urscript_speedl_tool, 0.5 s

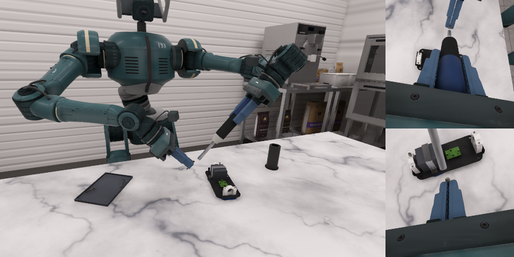R -1 296 587, 75 66 5, 7 0 -100, 2. L 129 155 597, -62 78 -4, -11 -3 99, 31. Base. Camera 373, 1 31 95, 100 -4 0

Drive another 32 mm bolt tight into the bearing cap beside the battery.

speedl(in_tool([0.000, 0.000, 0.000, 0.00, 0.00, 0.00]), a=5) # right
rq_move(255) # right
speedl(in_tool([0.014, -0.003, 0.011, 0.00, 0.00, 0.00]), a=5) # left
rq_move(254) # left
set_base([0.000, 0.000, 0.000])
